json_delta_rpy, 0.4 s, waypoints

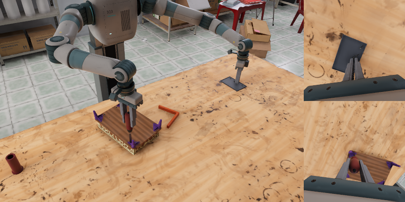R 752 -294 957, -1 1 -100, -94 -34 0, 35. L 631 598 778, 3 1 -100, -50 87 -1, 5. Base. Camera 1458 -644 1684, -66 44 -62, 55 83 0

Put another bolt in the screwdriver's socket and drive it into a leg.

{"right": {"position": {"x": -18.9, "y": 60.8, "z": -7.9}, "rotation": {"roll": -25.8, "pitch": -7.9, "yaw": 1.8}, "grip": 0.00}, "left": {"position": {"x": 0.2, "y": 0.2, "z": -0.4}, "grip": 0.06}}
